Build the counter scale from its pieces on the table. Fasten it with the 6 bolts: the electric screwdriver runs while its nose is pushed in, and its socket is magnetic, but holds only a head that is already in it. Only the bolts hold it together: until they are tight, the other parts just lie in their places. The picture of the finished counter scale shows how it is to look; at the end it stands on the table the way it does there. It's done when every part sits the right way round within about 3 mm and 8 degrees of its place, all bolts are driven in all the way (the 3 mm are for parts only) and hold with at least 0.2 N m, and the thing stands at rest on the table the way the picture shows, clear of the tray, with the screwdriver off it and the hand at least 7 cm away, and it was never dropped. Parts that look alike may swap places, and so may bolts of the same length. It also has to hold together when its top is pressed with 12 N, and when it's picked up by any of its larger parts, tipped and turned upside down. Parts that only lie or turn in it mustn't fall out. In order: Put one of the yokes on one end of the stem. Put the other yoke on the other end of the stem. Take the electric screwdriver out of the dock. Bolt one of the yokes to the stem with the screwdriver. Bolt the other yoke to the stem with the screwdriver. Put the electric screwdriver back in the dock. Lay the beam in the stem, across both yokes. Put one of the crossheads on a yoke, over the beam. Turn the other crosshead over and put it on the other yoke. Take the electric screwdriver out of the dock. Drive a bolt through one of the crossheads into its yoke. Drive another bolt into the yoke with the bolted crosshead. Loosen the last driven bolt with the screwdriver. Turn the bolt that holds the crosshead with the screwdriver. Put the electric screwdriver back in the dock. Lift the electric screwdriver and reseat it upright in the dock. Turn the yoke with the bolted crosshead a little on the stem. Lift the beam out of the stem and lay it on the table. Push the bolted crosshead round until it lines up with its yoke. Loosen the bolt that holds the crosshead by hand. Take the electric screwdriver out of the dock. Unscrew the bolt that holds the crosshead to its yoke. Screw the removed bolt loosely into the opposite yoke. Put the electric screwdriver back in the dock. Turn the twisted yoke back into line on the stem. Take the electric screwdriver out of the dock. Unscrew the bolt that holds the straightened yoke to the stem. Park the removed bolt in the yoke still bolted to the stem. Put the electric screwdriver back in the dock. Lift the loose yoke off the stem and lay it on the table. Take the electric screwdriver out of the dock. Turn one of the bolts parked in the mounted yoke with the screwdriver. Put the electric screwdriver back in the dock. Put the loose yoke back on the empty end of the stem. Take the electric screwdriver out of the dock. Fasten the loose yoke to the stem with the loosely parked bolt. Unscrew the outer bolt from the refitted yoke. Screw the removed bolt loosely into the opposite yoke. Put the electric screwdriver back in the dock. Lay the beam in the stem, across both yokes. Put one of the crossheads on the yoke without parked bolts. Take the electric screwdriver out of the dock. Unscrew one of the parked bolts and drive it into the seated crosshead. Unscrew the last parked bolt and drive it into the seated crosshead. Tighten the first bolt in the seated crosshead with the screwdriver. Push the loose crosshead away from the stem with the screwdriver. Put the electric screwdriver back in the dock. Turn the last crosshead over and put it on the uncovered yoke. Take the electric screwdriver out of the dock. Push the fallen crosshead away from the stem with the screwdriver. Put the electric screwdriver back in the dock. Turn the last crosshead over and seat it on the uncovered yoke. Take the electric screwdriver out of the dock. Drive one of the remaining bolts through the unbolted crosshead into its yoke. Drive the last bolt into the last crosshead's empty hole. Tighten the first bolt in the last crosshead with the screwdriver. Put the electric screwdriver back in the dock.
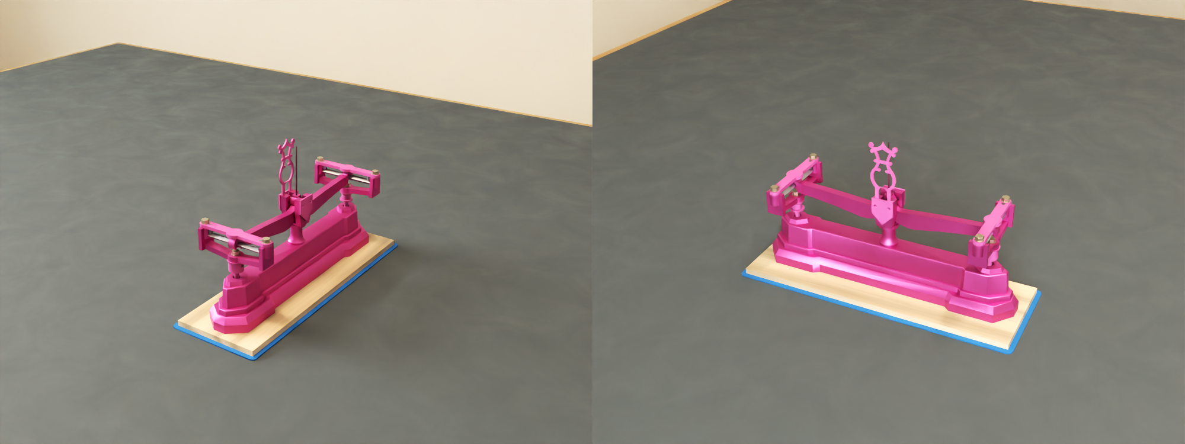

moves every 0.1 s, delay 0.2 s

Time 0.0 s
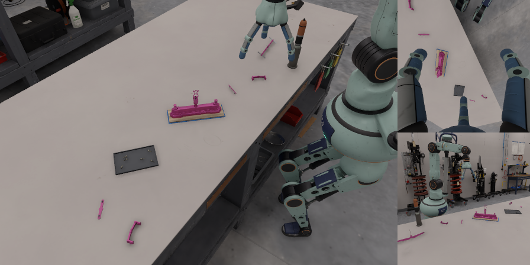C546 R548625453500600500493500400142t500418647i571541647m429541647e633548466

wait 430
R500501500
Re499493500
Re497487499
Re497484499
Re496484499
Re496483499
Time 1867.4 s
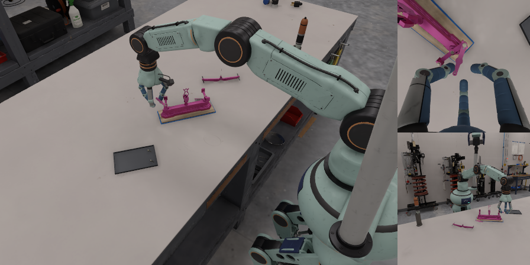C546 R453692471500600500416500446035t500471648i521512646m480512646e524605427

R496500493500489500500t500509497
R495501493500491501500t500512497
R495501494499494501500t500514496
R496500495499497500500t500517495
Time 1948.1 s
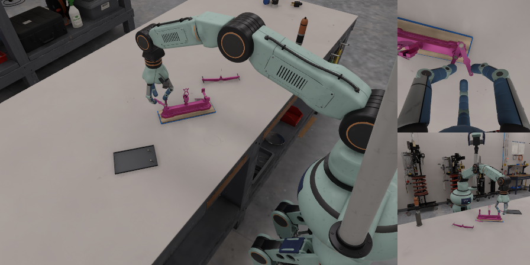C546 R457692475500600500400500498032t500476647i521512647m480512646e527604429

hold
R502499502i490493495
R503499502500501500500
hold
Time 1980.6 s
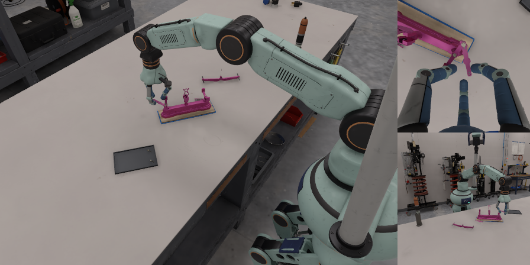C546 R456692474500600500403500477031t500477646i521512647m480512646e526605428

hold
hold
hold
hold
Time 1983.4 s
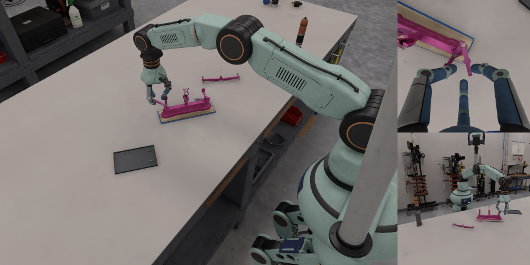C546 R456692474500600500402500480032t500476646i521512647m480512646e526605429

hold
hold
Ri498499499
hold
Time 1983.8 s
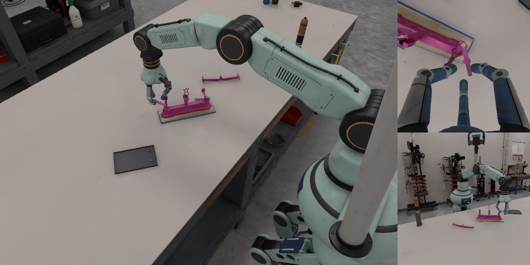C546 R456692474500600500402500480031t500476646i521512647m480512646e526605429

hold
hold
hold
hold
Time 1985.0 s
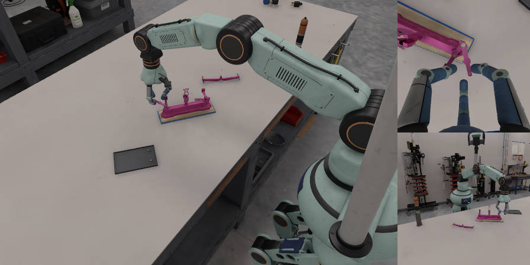C546 R456692474500600500402500480031t500476646i521512647m480512646e526605429

R501500501500501500500
hold
hold
hold
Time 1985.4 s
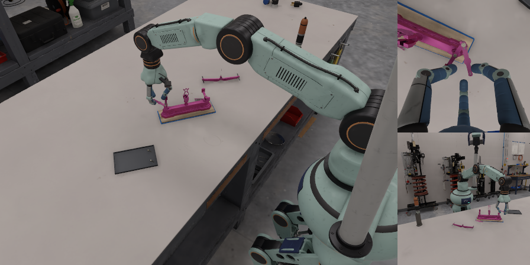C546 R456692475500600500402500481032t500476646i521513646m480512646e526605429

hold
hold
hold
hold
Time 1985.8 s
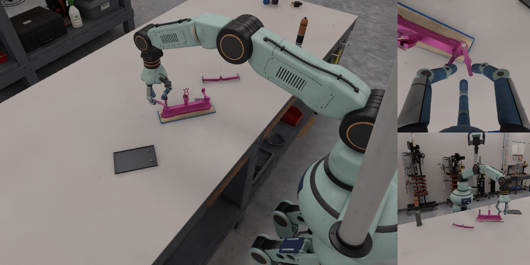C546 R456692475500600500402500481032t500476646i521513646m480512646e526605429

Ri497497500
hold
hold
hold
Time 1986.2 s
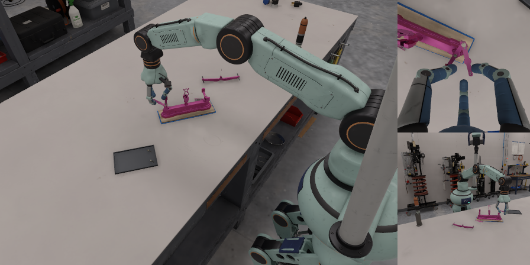C546 R456692475500600500402500481032t500476646i521513647m480512646e526605429

R500500500
Ri497497498
hold
hold
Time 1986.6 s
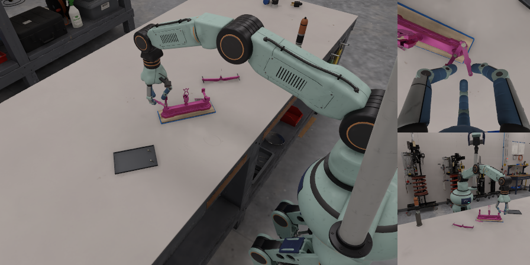C546 R456692475500600500402500481032t500476646i521512647m480512646e526605429

hold
hold
hold
hold
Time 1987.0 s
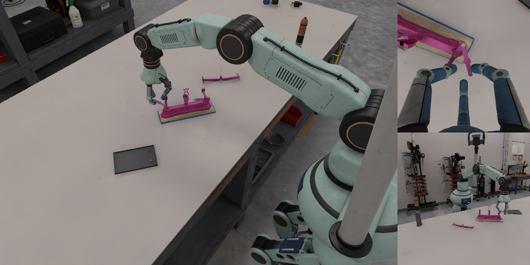C546 R456692475500600500402500481031t500476646i521512647m480512646e526605429

hold
hold
hold
hold
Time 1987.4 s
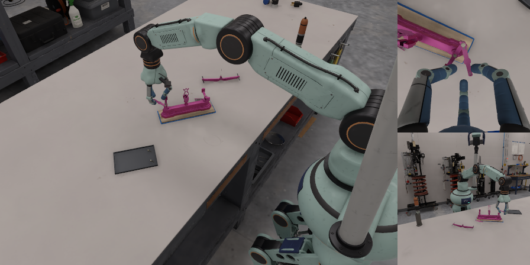C546 R456692475500600500402500481031t500476646i521512647m480512646e526605429

hold
hold
hold
hold
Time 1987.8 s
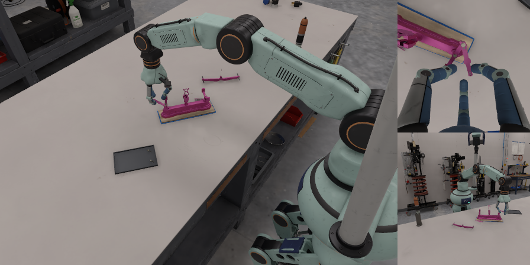C546 R456692475500600500402500481031t500476646i521512647m480512646e526605429

hold
hold
hold
hold
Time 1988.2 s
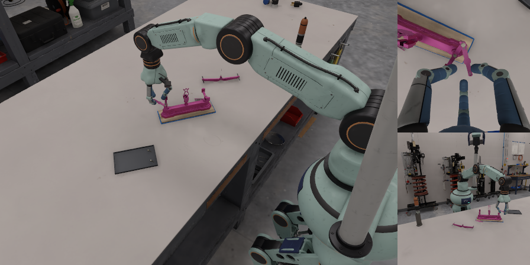C546 R456692475500600500402500481031t500476646i521512647m480512646e526605429

R501500501500501500500
hold
R500500501500501500500
R500500501500501500500
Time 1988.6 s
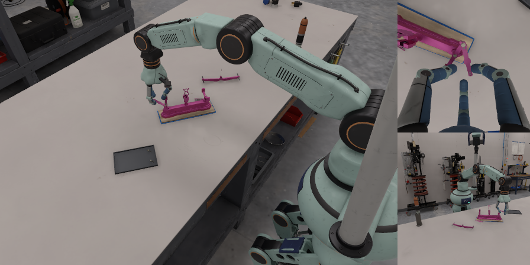C546 R456692475500600500402500482032t500476646i521512647m480512646e526605429

R501500501500501500500
hold
hold
hold
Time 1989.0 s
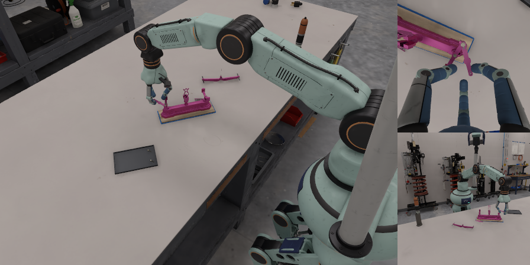C546 R456692475500600500401500483032t500476646i521512647m480512646e526605429

hold
hold
hold
hold
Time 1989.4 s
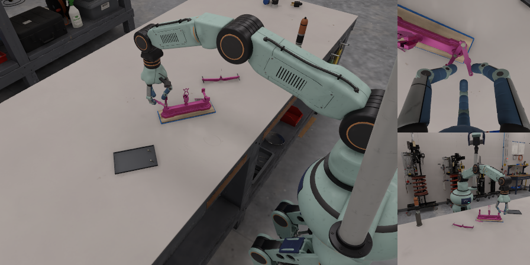C546 R456692475500600500401500484032t500476646i521512647m480512646e526605429

hold
hold
hold
Ri496496498
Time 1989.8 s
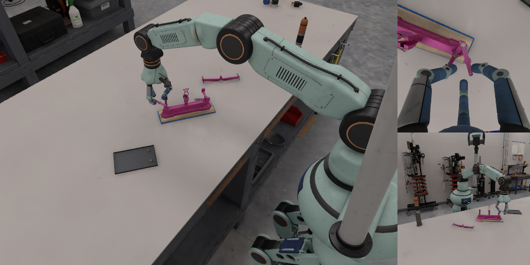C546 R456692475500600500401500484032t500476646i521512647m480512646e526605429

hold
hold
hold
hold
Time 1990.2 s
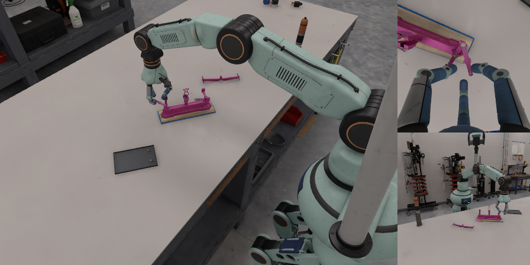C546 R456692475500600500401500484032t500476646i521512647m480512646e526605429

Ri495496498
hold
hold
hold
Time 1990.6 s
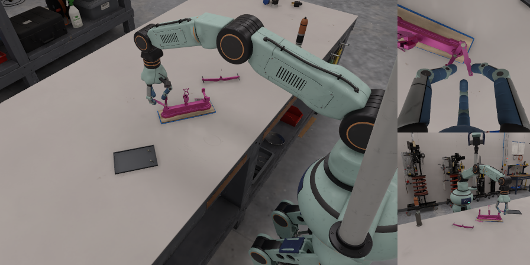C546 R456692475500600500401500484032t500476646i521512647m480512646e526605429

hold
hold
hold
hold
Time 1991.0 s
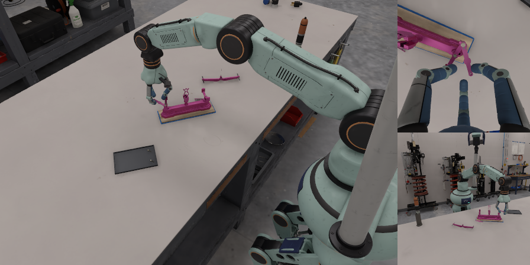C546 R456692475500600500401500484032t500476646i521512647m480512646e526605429

hold
hold
hold
hold
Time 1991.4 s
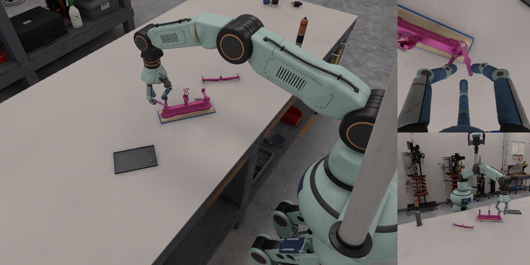C546 R456692475500600500401500484032t500476646i521512647m480512646e526605429

hold
hold
Ri494496498
hold
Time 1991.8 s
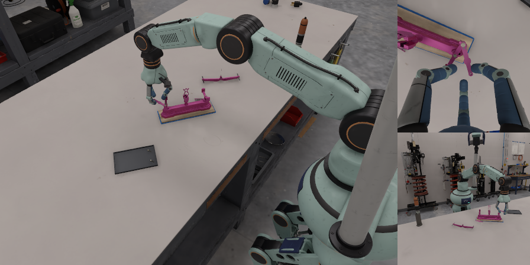C546 R456692475500600500401500484032t500476646i521512647m480512646e526605429

hold
hold
Ri495496498
R501500501500501500500
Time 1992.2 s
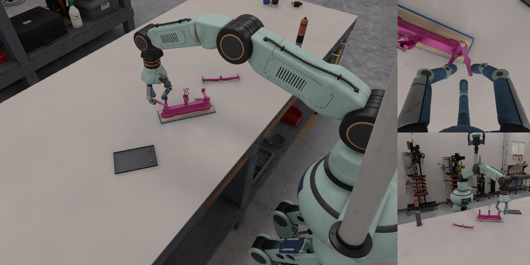C546 R456692475500600500401500484031t500476646i521512647m480512646e526605429

hold
R501500501500501500500
R501500501500501500500
R500500501500501500500
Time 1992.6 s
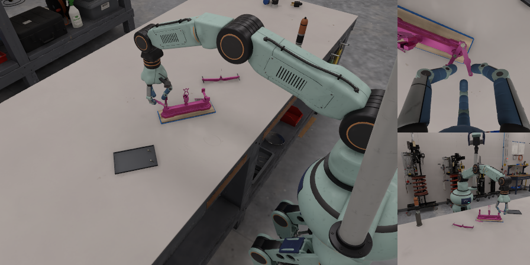C546 R456692475500600500401500485031t500476646i521512647m480512646e526605429

hold
hold
R501500501
hold
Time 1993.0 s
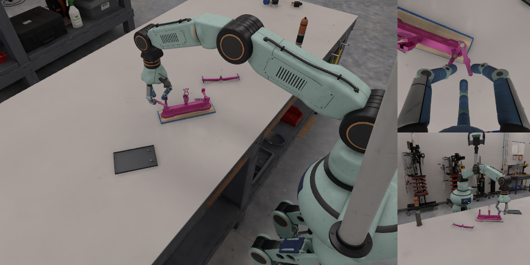C546 R456692475500600500401500486031t500476646i521512647m480512646e526605429

hold
hold
hold
hold
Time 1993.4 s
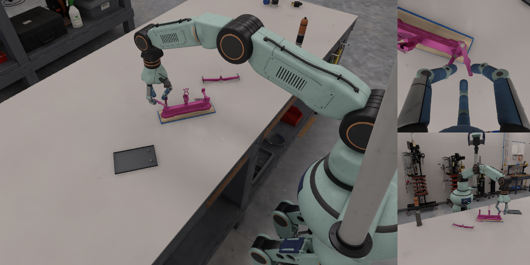C546 R456692475500600500401500486031t500476646i521512647m480512646e526605429

hold
hold
hold
hold
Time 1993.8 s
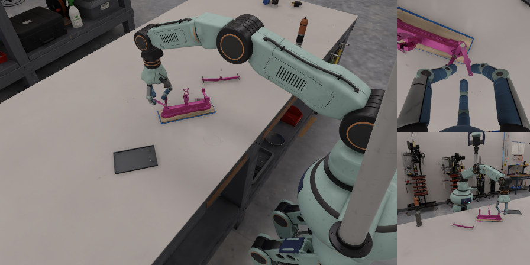C546 R456692475500600500401500486031t500476646i521512647m480512646e526605429

hold
hold
hold
hold
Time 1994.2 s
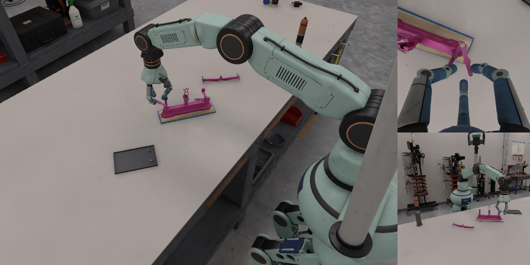C546 R456692475500600500401500486031t500476646i521512647m480512646e526605429

hold
hold
hold
hold
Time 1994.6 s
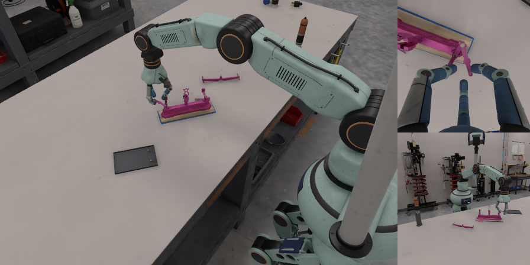C546 R456692475500600500401500486031t500476646i521512647m480512646e526605429

hold
hold
hold
hold
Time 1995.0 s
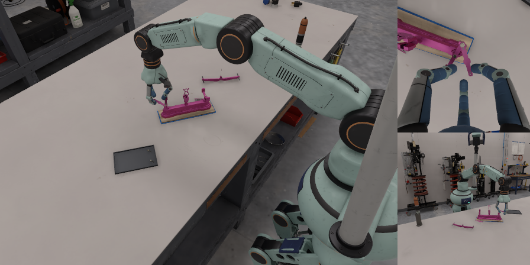C546 R456692475500600500401500486031t500476646i521512647m480512646e526605429

Ri496497498
hold
hold
hold
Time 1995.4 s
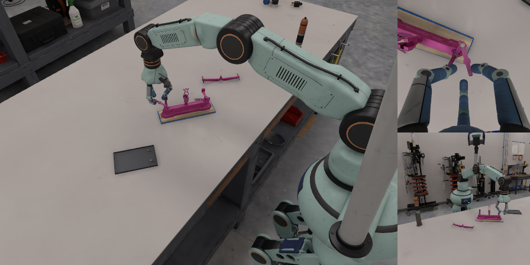C546 R456692475500600500401500486031t500476646i521512646m480512646e526605429

hold
hold
hold
hold
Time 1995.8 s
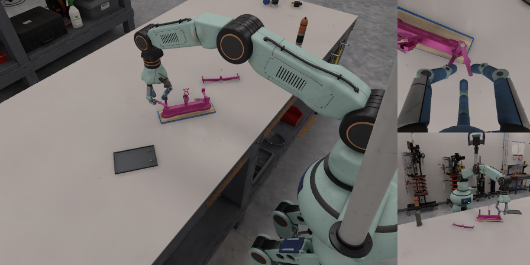C546 R456692475500600500401500486031t500476646i521512646m480512646e526605429

R501500501500501500500
hold
R501500501500501500500
R501500501500501500500
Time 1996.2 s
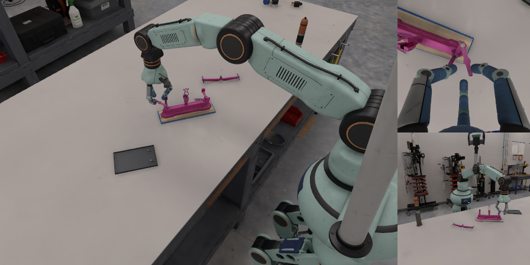C546 R456692475500600500401500487031t500476646i521512646m480512646e526605429

hold
hold
hold
hold
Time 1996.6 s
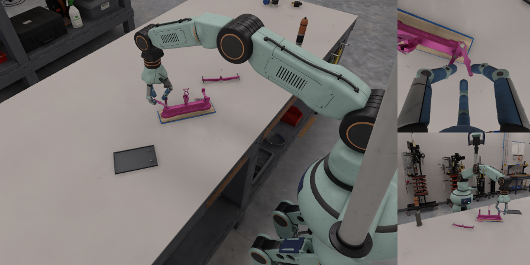C546 R456692475500600500401500488031t500476646i521512646m480512646e526604429

Ri496496499
hold
hold
hold
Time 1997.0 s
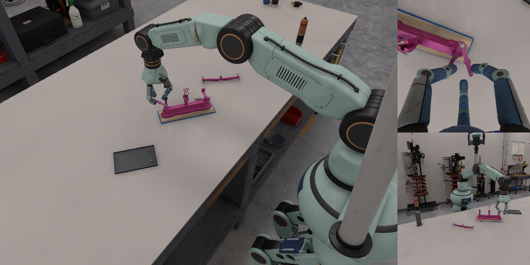C546 R457692475500600500401500488032t500476646i521512647m480512646e526604429

hold
hold
hold
hold
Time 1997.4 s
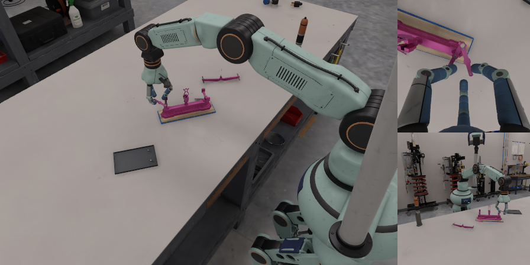C546 R457692475500600500401500488032t500476646i521512647m480512646e526604429

hold
Ri496496498
hold
hold
